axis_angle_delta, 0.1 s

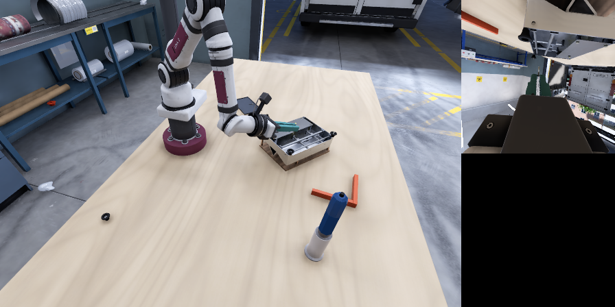R 407 3 158, 68 65 -34, -70 71 -4, 6. Camera 400 -648 591, -23 71 -66, 95 30 0

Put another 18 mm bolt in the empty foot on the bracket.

position: 0.1 -2.9 -0.4; rotation: 0.57 -0.34 -0.75 8.0; gripper: 0.5
